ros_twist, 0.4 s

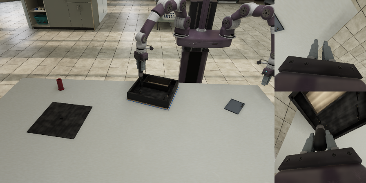R 401 -500 206, -1 0 -100, 67 74 0, 35. L 421 397 122, 1 0 -100, -50 87 -1, 18. Base. Camera 1685 -453 877, -82 -5 -56, -6 100 0

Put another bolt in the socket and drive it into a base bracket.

right_twist: {linear: {x: 0.001, y: 0.000, z: -0.017}, angular: {x: 0.00, y: 0.00, z: 0.00}}
right_gripper: {position: 0.025}
left_twist: {linear: {x: 0.000, y: 0.000, z: 0.000}, angular: {x: 0.00, y: 0.00, z: 0.00}}
left_gripper: {position: 0.018}
cmd_vel: {linear: {x: 0.000, y: 0.000}, angular: {z: 0.000}}
